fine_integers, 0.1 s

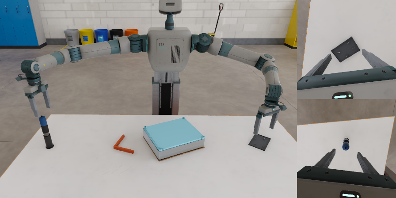R 549 -751 260, 1 3 -100, -97 25 0, 90. L 528 556 105, 1 1 -100, 43 -90 0, 128. Base. Camera 1648 -142 896, -89 0 -46, 0 100 -1
54930,-75113,26041,-19096,24659,264,8981,52764,55597,10487,-30569,-6992,-243,12800,0,0,0

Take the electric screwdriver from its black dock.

54906,-76481,25515,-18924,24920,119,8981,52790,55810,9924,-30528,-7157,-209,12800,-4,-6,6
